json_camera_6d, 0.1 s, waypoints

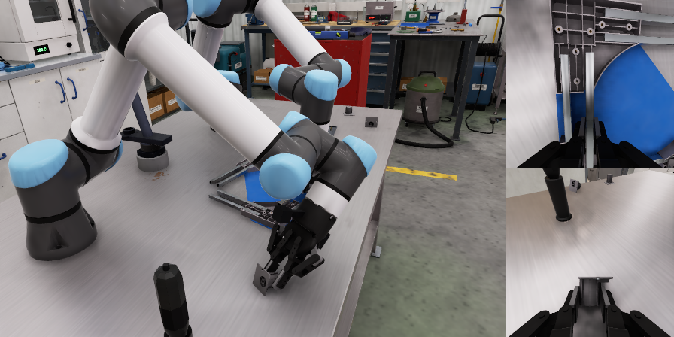R 47 200 725, -57 82 -4, -55 -34 76, 27. L 134 41 1007, -9 85 52, -75 -40 52, 9. Camera 1283, -4 -90 -43
{"right": {"position": [0.047, 0.200, 0.725], "rotation": [-0.615, -0.455, -0.644, -0.547, -0.341, 0.764], "gripper": 0.027}, "left": {"position": [0.134, 0.041, 1.007], "rotation": [-0.654, 0.343, -0.674, -0.751, -0.401, 0.524], "gripper": 0.009}}

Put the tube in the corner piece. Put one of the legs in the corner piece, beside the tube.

{"right": {"position": [0.047, 0.200, 0.725], "rotation": [-0.613, -0.461, -0.642, -0.548, -0.338, 0.766], "gripper": 0.014}, "left": {"position": [0.134, 0.041, 1.008], "rotation": [-0.654, 0.343, -0.674, -0.751, -0.400, 0.525], "gripper": 0.000}}
